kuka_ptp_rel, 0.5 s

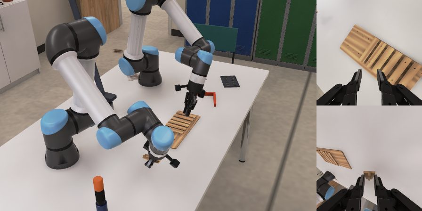R joints -18 14 111 92 71 -19, 491 -339 103, -38 47 -80, -18 -88 -44, 22. L joints 18 15 113 126 67 52, 473 42 107, -15 -36 -92, -57 79 -21, 36. Camera 1015 -1300 1013, -40 76 -52, 89 45 -2

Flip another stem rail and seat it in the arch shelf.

R: PTP_REL {A1 7.51, A2 -5.84, A3 7.00, A4 16.00, A5 -14.94, A6 -19.08}
R: GRIP(16.9)
L: PTP_REL {A1 -12.61, A2 0.30, A3 4.16, A4 1.90, A5 -22.00, A6 16.53}
